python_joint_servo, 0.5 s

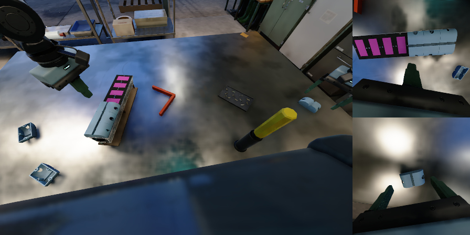R joints 116 83 -88 69 -89 85 -128, 432 -687 819, 0 0 -100, 92 40 0, 97. L joints 139 46 -102 100 101 -88 -68, 530 240 912, 0 -1 -100, -86 51 -1, 0. Torso joints 325. Base. Camera 207 -12 1210, 51 -9 -85, -17 -99 0
right.servo_j([2.027, 1.456, -1.543, 1.202, -1.555, 1.489, -2.236])
right.gripper.move(0.097)
left.servo_j([2.426, 0.799, -1.776, 1.753, 1.764, -1.534, -1.182])
left.gripper.move(0.000)
torso.move(0.325)
base.move(0.000, 0.000, 0.000)

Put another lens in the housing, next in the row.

right.servo_j([2.014, 1.449, -1.548, 1.193, -1.552, 1.471, -2.238])
left.gripper.move(0.001)
